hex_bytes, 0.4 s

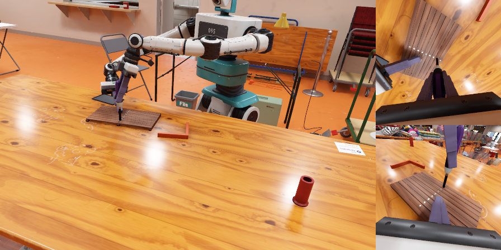R -292 538 1214, 35 53 -77, -91 -1 -42, 0. L -277 443 1127, -31 94 -15, 43 0 -90, 27. Base. Camera 570, 3 44 90, 100 -7 0

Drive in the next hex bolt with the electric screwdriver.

800800800800800800FF4802800805800800800FFF800800800
